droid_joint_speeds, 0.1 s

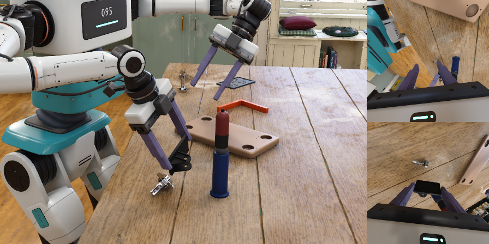R joints 78 62 -82 120 -96 63 -117, 449 -163 130, 24 39 -89, 5 91 41, 87. L joints 88 36 -82 89 -56 83 -26, 425 51 219, -32 -52 -79, 90 8 -42, 62. Torso joints 328. Base. Camera 953 -1105 619, -43 83 -36, 89 46 1

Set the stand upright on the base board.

[-0.26, 0.08, -0.01, 0.49, -0.54, -0.71, -0.89, 0.40, -0.21, -0.12, -0.09, -0.82, 0.48, 0.10, 0.81, 0.52, 0.000, 0.000, 0.000, 0.00]
